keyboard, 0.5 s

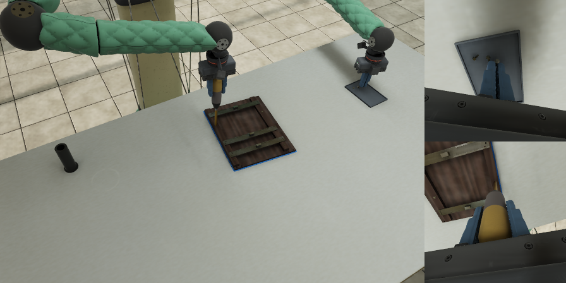R 7 776 893, -2 100 0, -94 -2 -35, 35. L 619 935 1114, 1 100 -1, 100 -1 9, 2. Base. Camera 966, -1 76 65, 100 1 0

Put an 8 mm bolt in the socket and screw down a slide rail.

R> d56 r55 w19 x10 L> a73 r43 s16 k5 e26 l14 z3
